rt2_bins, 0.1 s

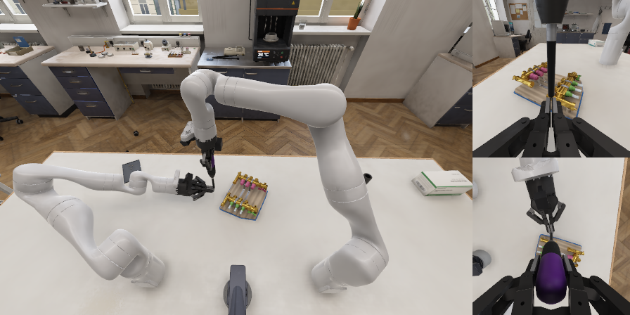R 392 120 286, 0 1 -100, 99 -11 0, 35. L 390 144 93, 9 -96 -25, -100 -9 0, 1. Camera -81 2 826, 68 2 -73, 3 -100 0

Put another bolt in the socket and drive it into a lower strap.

0 128 128 128 128 128 128 255 128 128 128 128 128 128 255
